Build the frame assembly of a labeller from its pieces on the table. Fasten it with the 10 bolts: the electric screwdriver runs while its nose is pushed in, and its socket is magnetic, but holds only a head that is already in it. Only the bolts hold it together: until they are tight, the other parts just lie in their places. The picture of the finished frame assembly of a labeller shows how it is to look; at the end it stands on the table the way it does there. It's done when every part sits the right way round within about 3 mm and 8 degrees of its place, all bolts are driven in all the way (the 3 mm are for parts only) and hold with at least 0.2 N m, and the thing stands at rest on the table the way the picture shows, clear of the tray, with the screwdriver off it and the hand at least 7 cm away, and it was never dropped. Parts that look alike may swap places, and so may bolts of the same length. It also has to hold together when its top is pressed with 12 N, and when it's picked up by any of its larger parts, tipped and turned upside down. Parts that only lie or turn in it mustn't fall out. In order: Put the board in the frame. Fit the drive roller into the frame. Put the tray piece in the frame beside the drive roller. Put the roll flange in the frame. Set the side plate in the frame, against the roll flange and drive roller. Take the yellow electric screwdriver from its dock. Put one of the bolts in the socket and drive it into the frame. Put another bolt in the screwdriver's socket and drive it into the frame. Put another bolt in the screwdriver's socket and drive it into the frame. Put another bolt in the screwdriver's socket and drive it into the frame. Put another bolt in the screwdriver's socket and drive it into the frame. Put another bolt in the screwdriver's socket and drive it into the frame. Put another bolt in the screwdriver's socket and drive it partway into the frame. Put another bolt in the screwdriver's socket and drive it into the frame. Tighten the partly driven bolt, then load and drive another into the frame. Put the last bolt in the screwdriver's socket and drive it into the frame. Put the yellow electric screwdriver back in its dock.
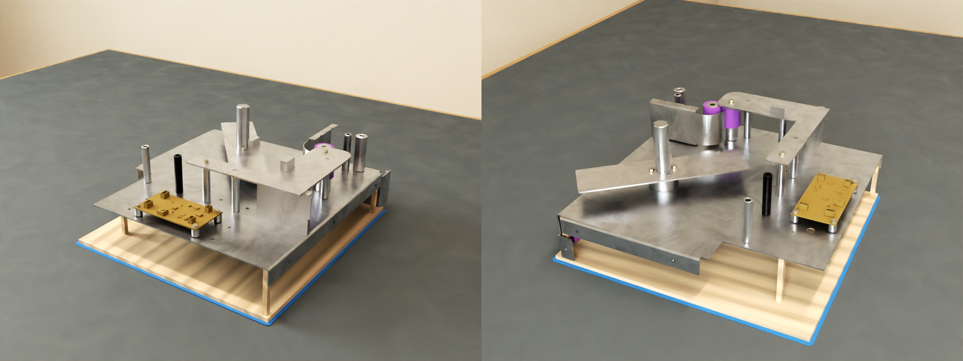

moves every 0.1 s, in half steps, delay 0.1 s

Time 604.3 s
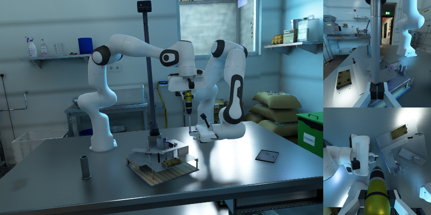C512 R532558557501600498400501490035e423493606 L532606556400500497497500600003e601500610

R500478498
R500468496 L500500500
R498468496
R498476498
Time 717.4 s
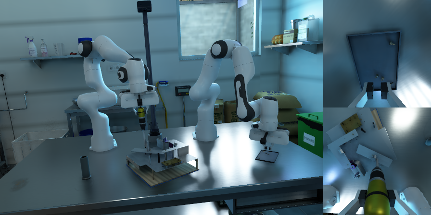C512 R469576558504600496401504490035e394483645 L641638563500600499422500563013e599496615

R501510496 L500528500500490500500
R501512496 L500534500500490500500
R502510498 L500528500500494500500
R500506500 L500518502e502512482
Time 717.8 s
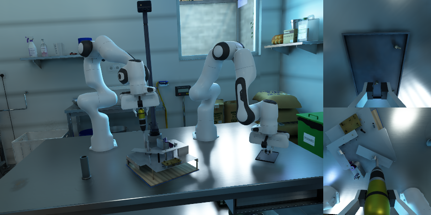C512 R469578557504600496401504491035e395483643 L641643563500600499418500558013e602500612

R498504500 L502510500
R500504500
R500504500 L502502500e493502491
R498504500
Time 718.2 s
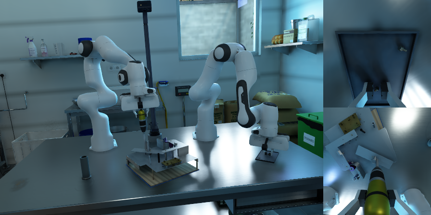C512 R469579557504600496401504491035e395483642 L642646563500600499418500557013e602501609

hold
hold
hold
L500500500500500500497
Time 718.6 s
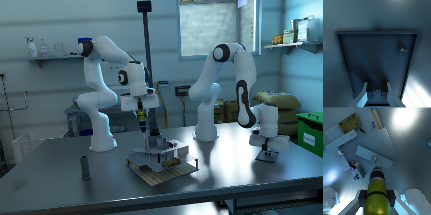C512 R469579557504600496401504491035e395483642 L642646563500600499418500557013e601502608

R500504502
L500500500500500500509
L500500500500500500497
hold
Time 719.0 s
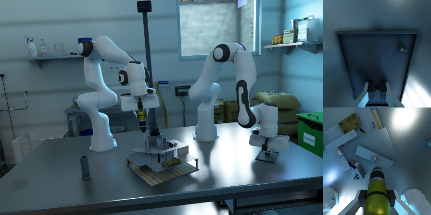C512 R469580557504600495401504491035e395483642 L642646563500600499418500557011e601502608

L500500500500500500497
L500500500500500500497
hold
hold
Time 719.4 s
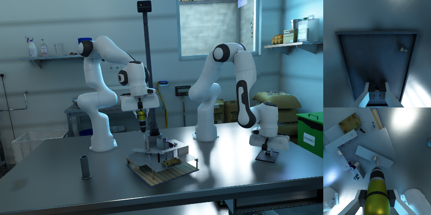C512 R469580557504600495401504491035e395483642 L642646563500600499418500557007e601502608

hold
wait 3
L500498500500500500509
L501496496
L505496489
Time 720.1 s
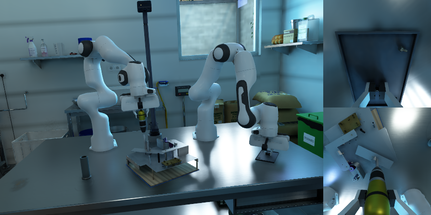C512 R469580557504600495401504491035e395483642 L642646563500600499418500557006e601501608

L506498487
L506500487500500500509
L505502489
L503502494
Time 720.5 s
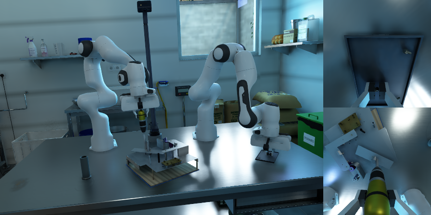C512 R469580557504600495401504491035e395483642 L643646561500600499418500557007e601502608

L502504498
hold
L500502502500500500514
L500500502500500500504
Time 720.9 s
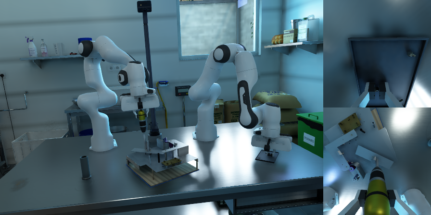C512 R469580557504600495401504491035e395483642 L643646560500600499418500557007e601503607

L500500500500500500497
hold
L500500500500500500497
hold
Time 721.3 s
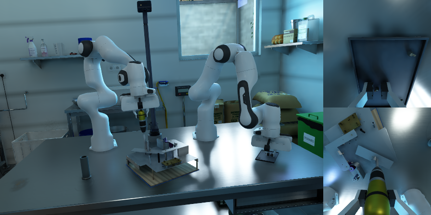C512 R469580557504600495401504491035e395483642 L643646560500600499418500557017e601503607

L503498506
L507496511
L512496515500500500497
L512498519
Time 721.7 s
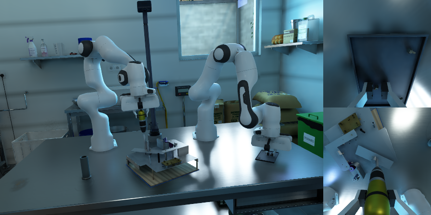C512 R469580557504600495401504491035e395483642 L644646561500600499418500557013e602502608

L510498517
L507500509
L502502504
hold
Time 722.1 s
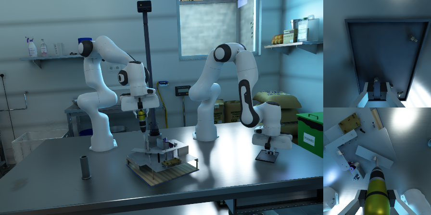C512 R469580557504600495401504491035e395483642 L646645564500600499418500557010e603502609

hold
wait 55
L500500500500502500500
L502498500500506500500
L502500498500512500500
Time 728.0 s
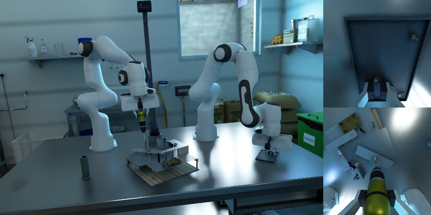C512 R469580557504600495401504490035e395483642 L646646564500600499418500558010e603502609

L503500496500520500500
L502504498500520500500
L502504498500516500500
hold
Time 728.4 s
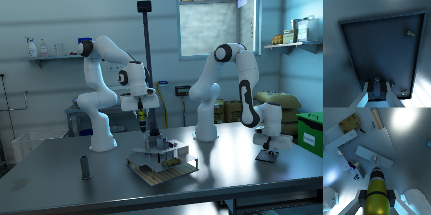C512 R469580557504600495401504491035e395483642 L647646564500600499426500567010e604502609

L502502500500504500500
hold
hold
hold
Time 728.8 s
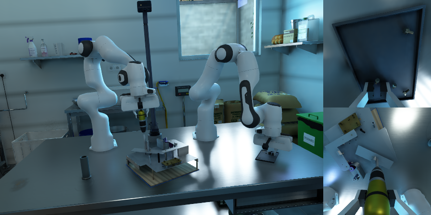C512 R469580557504600495401504491035e395483642 L647646564500600500429500570010e604502609

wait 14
L500500500500500500497
hold
hold
L500500500500500500497
hold
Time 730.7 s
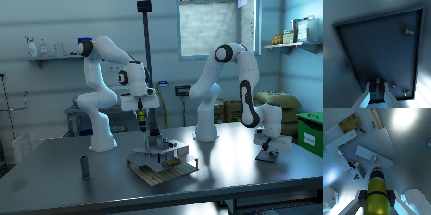C512 R469580557504600495401504491035e395483642 L647646564500600499429500570005e604502609

hold
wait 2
L500500500500500500509
hold
hold
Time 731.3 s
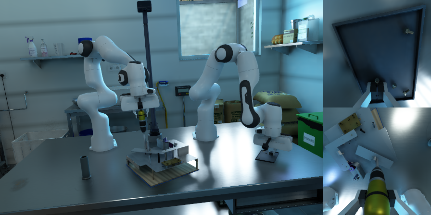C512 R469580557504600495401504491035e395483642 L647646564500600499429500570002e604502609

hold
hold
L500500500500500500509
hold
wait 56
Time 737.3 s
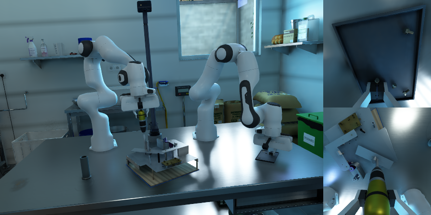C512 R469579557504600495401504491035e395483642 L647646564500600499429500570003e604502609

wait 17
R500502500
hold
R500500500
R500496500
R502496502
hold
hold
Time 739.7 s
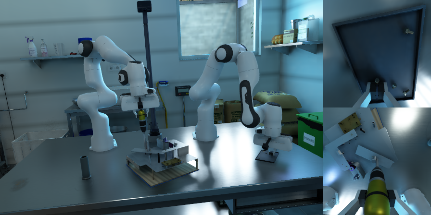C512 R470579557504600496401504491035e395483642 L647646564500600499429500570003e604502609

R500498500
R500500500
R498502498
R498504498
hold
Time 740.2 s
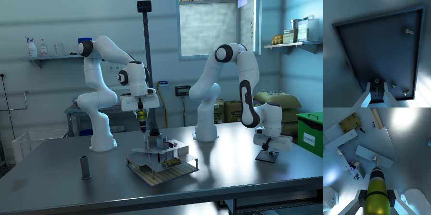C512 R469580557504600496401504490035e395483642 L647646564500600499429500570003e604502609

R500500502
hold
hold
hold
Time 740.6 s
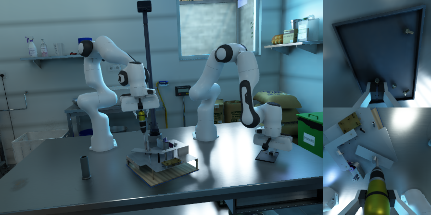C512 R469580557504600495401504491035e395483642 L647646564500600499429500570003e604502609

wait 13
R500500500
R500504500
R500506500
R500506500
R500506500
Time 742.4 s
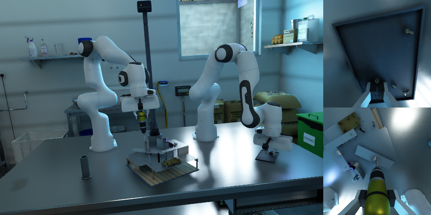C512 R469581557504600495401504491035e395483642 L647646564500600499429500570003e604502609

R500508500
hold
hold
R498506500
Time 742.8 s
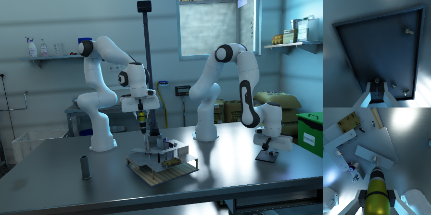C512 R470581557504600496401504491035e396483641 L647646564500600499429500570003e604502609

R498508500
hold
R500508502
hold
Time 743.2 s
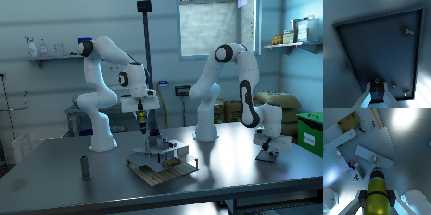C512 R469582557504600496401504491035e396483641 L647646564500600499429500570003e604502609

hold
R498508500
hold
R498510500
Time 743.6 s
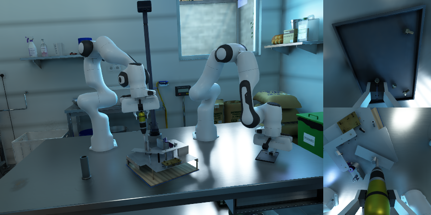C512 R469582557504600495401504490035e396483641 L647646564500600499429500570003e604502609

hold
hold
hold
R500510500
